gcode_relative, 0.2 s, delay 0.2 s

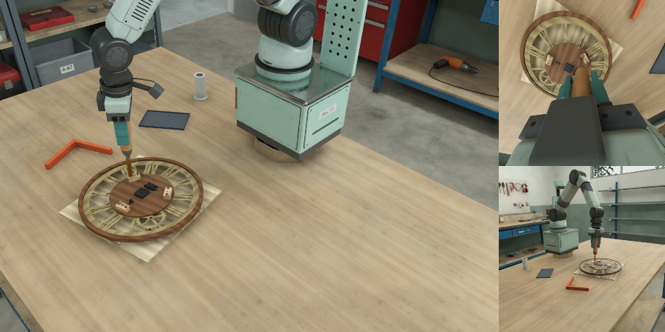R 456 -132 185, -1 -8 -100, -61 -79 7, 34. Camera 889 698 791, -57 -54 -62, -70 71 2

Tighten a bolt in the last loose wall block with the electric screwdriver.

G91 G1 X-0.4 Y-1.8 Z2.4 A1.4 B-0.2 C0.0 S0.2
